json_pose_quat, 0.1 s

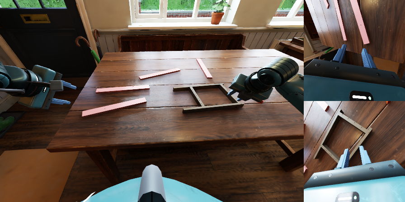R 516 -361 100, 54 -13 -83, -53 -82 -21, 32. L 451 300 160, 64 -11 -76, -71 31 -63, 48. Base. Head 0 42. Camera 113 0 433, 74 0 -67, 0 -100 0
{"right": {"position": [0.516, -0.361, 0.100], "rotation": [0.021, -0.910, 0.297, -0.287], "gripper": 0.032}, "left": {"position": [0.451, 0.300, 0.160], "rotation": [0.244, -0.536, 0.771, -0.241], "gripper": 0.048}, "base": [0.000, 0.000, 0.000], "head": [0.000, 0.732]}

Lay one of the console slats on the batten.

{"right": {"position": [0.553, -0.399, 0.097], "rotation": [-0.047, -0.883, 0.377, -0.274]}, "left": {"position": [0.452, 0.301, 0.206], "rotation": [0.207, -0.644, 0.685, -0.272]}, "head": [0.000, 0.735]}
